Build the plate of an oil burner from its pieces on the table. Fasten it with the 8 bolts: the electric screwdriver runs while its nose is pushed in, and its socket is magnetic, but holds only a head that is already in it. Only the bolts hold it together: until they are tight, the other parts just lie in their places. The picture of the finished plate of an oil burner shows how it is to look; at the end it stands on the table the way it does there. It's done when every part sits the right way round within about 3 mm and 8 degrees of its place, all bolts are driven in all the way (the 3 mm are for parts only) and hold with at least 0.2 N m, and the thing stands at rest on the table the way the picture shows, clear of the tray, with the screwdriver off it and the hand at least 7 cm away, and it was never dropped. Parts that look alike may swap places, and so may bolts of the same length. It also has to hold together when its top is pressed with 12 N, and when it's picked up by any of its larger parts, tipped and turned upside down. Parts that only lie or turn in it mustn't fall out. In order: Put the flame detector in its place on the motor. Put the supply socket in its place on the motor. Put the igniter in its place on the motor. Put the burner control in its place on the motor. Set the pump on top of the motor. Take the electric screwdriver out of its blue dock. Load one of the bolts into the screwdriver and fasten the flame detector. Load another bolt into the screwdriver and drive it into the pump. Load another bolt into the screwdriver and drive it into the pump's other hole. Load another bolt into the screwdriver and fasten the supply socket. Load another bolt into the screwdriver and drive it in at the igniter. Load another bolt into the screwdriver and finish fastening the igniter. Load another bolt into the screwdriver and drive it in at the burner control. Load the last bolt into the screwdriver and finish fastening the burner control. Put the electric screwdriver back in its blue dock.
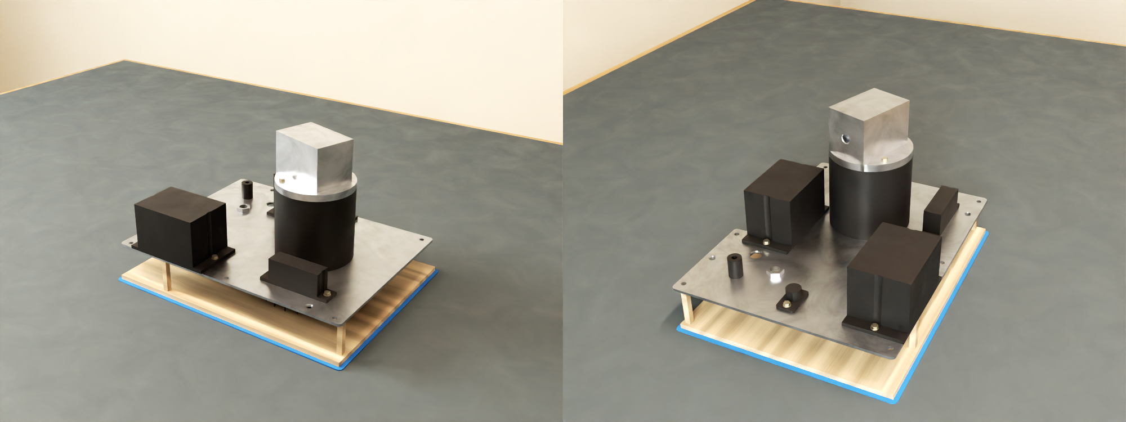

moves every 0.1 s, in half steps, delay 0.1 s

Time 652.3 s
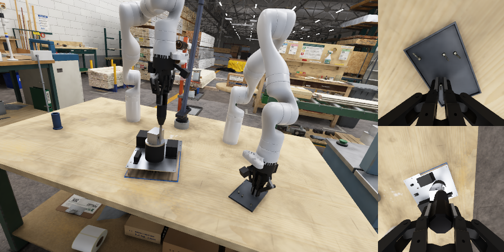C523 R479550416499600501461501408034e436475482 L575622387500600501464499593006e571476430

R501496496
R503498497
R506500502
R503500505
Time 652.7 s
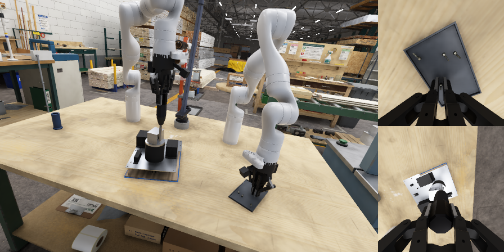C523 R479549416499600501460501408034e437476482 L575622387500600501464499593006e571476430

R499500507
R497500503
R497500497
R498502496
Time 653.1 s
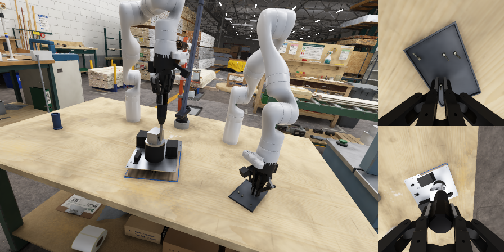C523 R479549417499600501461501408034e436475482 L575622387500600501464499593006e571476430

R498504499
hold
hold
hold
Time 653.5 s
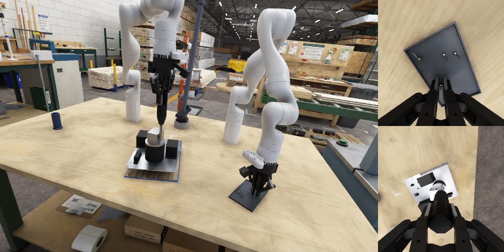C523 R479549416499600501461501408034e436475482 L575622387500600501464499593006e571476430

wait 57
R500500497 L500496500
R500498497 L500492500
R500496500 L497490497
L494490498
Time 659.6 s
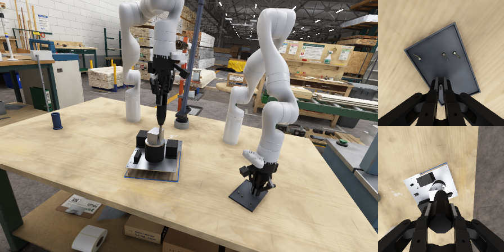C523 R479550416499600501460501408034e436475482 L574621387500600501464499593006e571475431

L488492496
R500500500 L485494490
L482500491
L485504493
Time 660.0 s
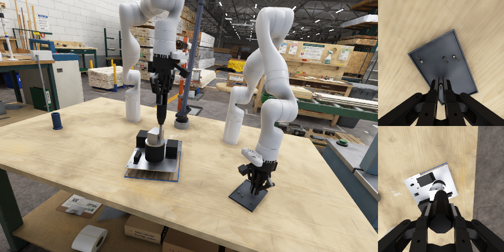C523 R479549416499600501461501408034e436475482 L572620385500600501464499593006e569475431

L490510497
R497498500 L495510496
R498498499 L497510497
R501496496 L500506497
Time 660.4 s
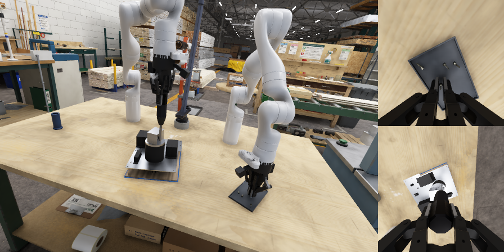C523 R479550416499600501461501408034e436475482 L570622385500600501464499593006e568476430

R504496498 L500504500
R506498502 L502502501500500500505
R502498504
R499498504 L500500500
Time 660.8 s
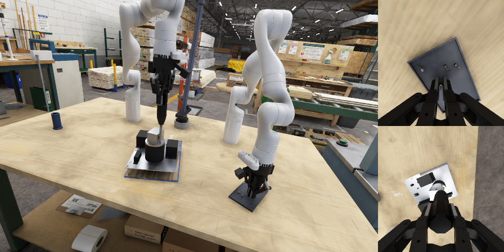C523 R479549416499600501461501408034e437475482 L570622384500600501464499593006e568477429

R497500503
R498498499 L500498500
R498498499 L500490500
R500502497 L502482501
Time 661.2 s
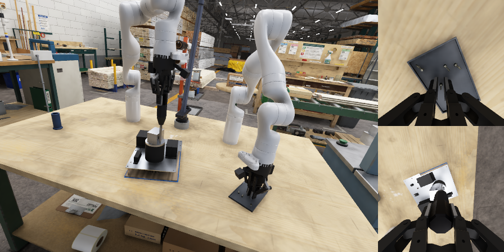C523 R479549416499600501461500408034e436475482 L570622385500600501464499593011e568476430

R501502498 L512476504
L522478508500500500503
L523482506
L515490507
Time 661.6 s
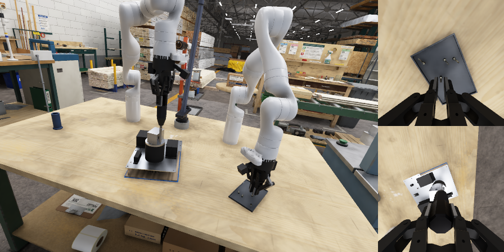C523 R479550416499600501460501408034e436475482 L573617386500600501464499593011e570473433

L509496505500500500495
L506500502
hold
L498500499501500498504
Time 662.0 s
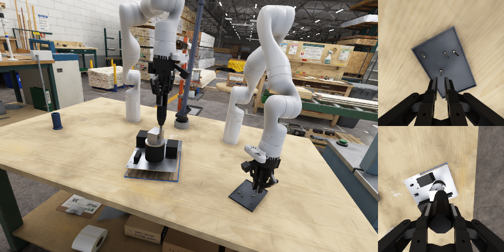C523 R479550416499600501461501408034e436475482 L575616386500600501464499593008e571473434

hold
hold
hold
hold
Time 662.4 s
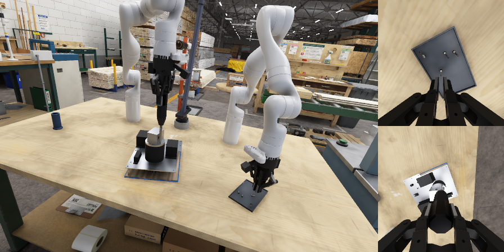C523 R479550416499600501461501408034e436475482 L575617386501600501464499593008e571473433

hold
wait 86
R500502500 L500502500
R500508500 L500506500500502500500e497504495
R499512502 L500512500
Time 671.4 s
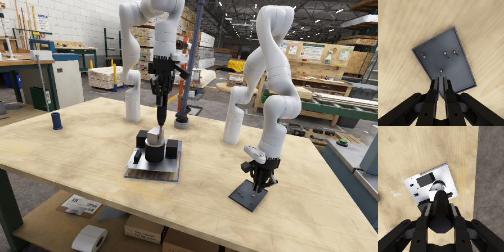C523 R479551416499600501461501408034e436475482 L575617386501600501464499593008e570473433

R499512502 L500516500502502501500
R499514502 L500516500
R499514502 L500516500499502502500
R499512502 L499516502
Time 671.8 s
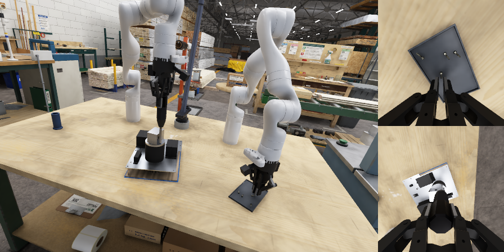C523 R479552416499600501461500408034e436475483 L574620386500600502466499594008e571475431

R500512500 L502514501500500500500
R500512500 L500508500
hold
hold
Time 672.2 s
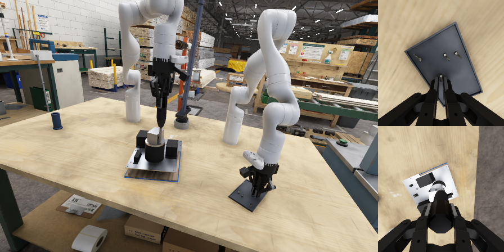C523 R479552416499600501460500408034e436475482 L575622386500600502466499594008e571476430

R500512500 L500502500
L500502500500500500495
hold
R500512500
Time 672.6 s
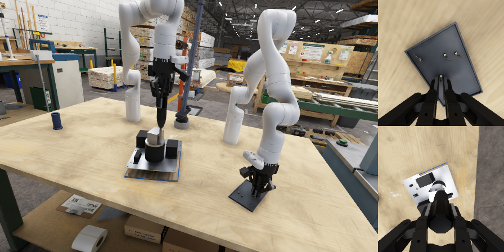C523 R479552416499600501460500408034e436475482 L575622386500600501466499594002e571476430

L500502500500500500494
hold
hold
hold
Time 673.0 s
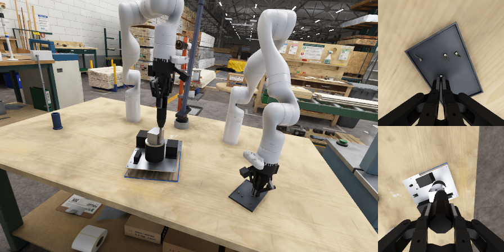C523 R479552416499600501460500408034e436475482 L575622386500600501466499594002e571476430

R500512500
hold
hold
R499512502
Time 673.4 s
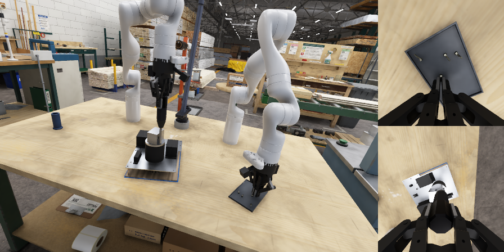C523 R479552416499600501461500408034e436475482 L575622386500600501466499594002e571476430

hold
hold
R500512500
hold
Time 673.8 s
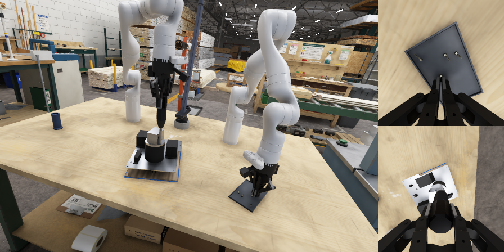C523 R479553416499600500460500408034e435475483 L575622386500600501466499594002e571476430

hold
hold
R500512500
hold
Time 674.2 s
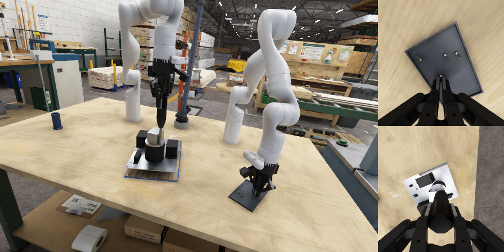C523 R479553416499600501460500408034e436475482 L575622386500600501466499594002e571476430

hold
R500512503
hold
R499512502
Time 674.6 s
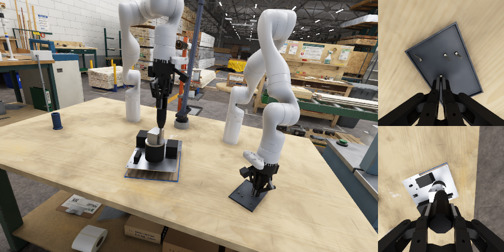C523 R479553416499600500460500408034e435474483 L575622386500600501466499594002e571476430

R500512500
hold
hold
hold
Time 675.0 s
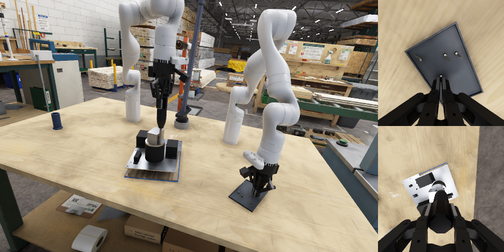C523 R479553416499600500461500408034e436475483 L575622386500600501466499594002e571476430

hold
hold
R500512500
hold
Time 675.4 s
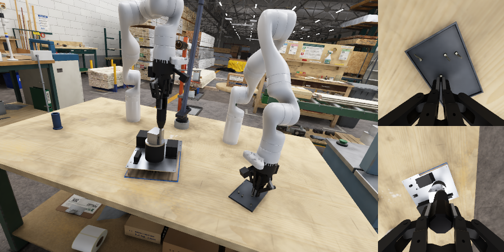C523 R479553416499600500461500408034e435475483 L575622386500600501466499594002e571476430

hold
hold
hold
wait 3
R500506500
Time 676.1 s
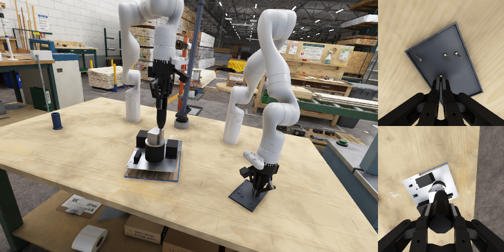C523 R479553416499600501461500408034e436475482 L575622386500600501466499594002e571476430

R500502500
R500500500
R500500500
hold
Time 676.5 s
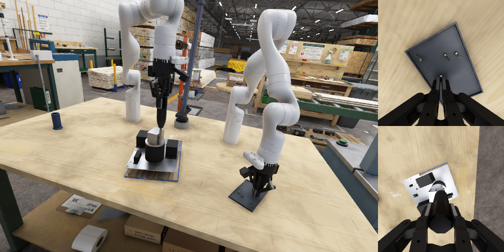C523 R479553416499600501461501408034e436475482 L575622386500600501466499594002e571476430

hold
hold
hold
hold
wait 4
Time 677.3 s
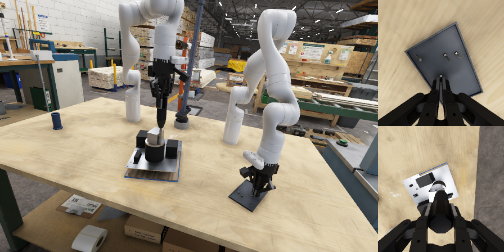C523 R479553416499600501461501408034e436475482 L575622386500600501466499594002e571476430

hold
hold
hold
hold
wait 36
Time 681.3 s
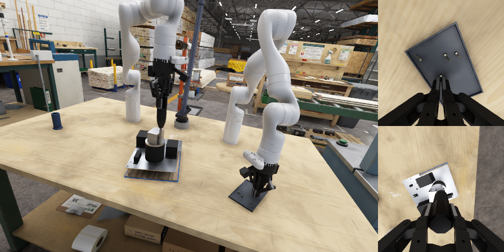C523 R479553416499600501461501408034e436475482 L575622386500600501466499594002e571476430

hold
hold
hold
hold
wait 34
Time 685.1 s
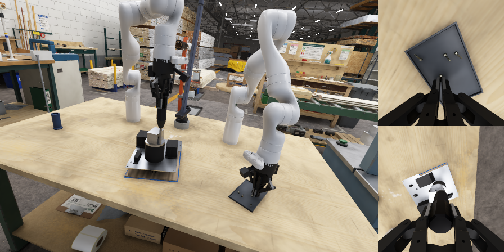C523 R479553416499600501461501408034e436475482 L575622386500600501466499594002e571476430

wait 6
R500498500 L499498502
R500488500 L499490502
R500474500 L497478500500502500500
R504452498 L490472502501506506500
R510446498 L481474508503510513500
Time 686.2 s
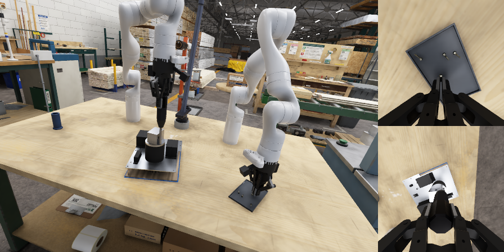C523 R479549416499600501460501408034e437475482 L574619386499600501467499594002e572474432

R515462497500500497500 L473478514506514521500
R521480496498500490500 L463480517506518525500
R529500495495500483500 L459486519506520528500
R535514495492500478500 L458488517505522529500e554508497
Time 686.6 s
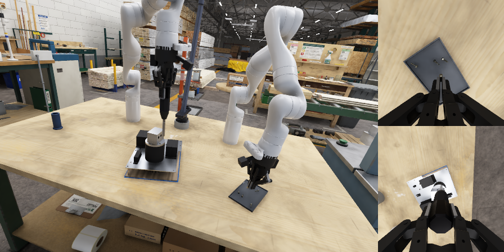C523 R483543415504600500461501408034e436475482 L567615390485599506479491597002e582473434

R537526496492500475500 L459490519505522529500
R537526496493500474500 L457490522503522531500
R535530498493500474500 L458490520500520531500
R535532498492500475500 L459490519500520531500
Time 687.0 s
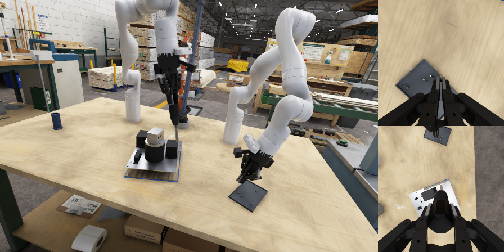C523 R491549414522597495461504408034e428471486 L558612394466593512498486599002e594475433

R535532498490500474500 L458490520500520531500
R537534496493500474500 L458490520499518533500
R537536496493500474500 L458490520498518532500
R538538497492500475500 L461488520496516530500
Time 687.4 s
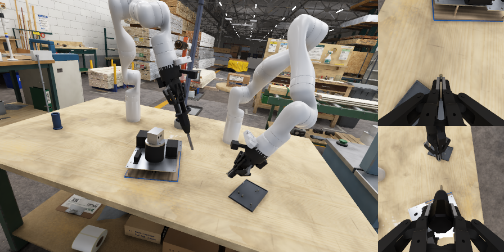C523 R499557414539591489462505408034e421470486 L549610398448584517515489598002e606481431

R537536496492500478500 L463488517496514527500
R532536495495500481500 L470490515496512525500
R527534496497500487500 L474494513498510519500
R522528495498500493500 L481496511499508514500
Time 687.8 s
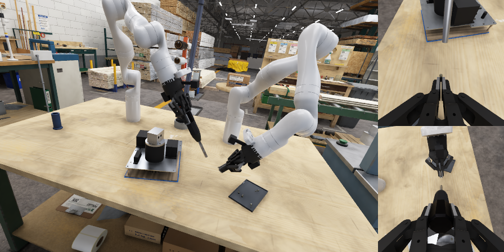C523 R507566413552584485463507407034e418472483 L541607402435573521527496596002e614487429

R518518497498500496500 L488498506500504510500
R511512499 L493498502499502507500
hold
hold
